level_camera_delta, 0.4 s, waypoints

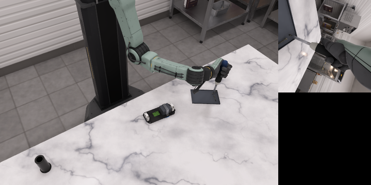R 470 840 819, 94 33 -11, 11 4 99, 0, tips 80 114 95, 28 38 84, 6 37 69, -16 38 60. Camera 996, 0 76 65, 100 0 0

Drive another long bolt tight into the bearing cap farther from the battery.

R498494475513515504500t499501500i500500496m501503501r500503499
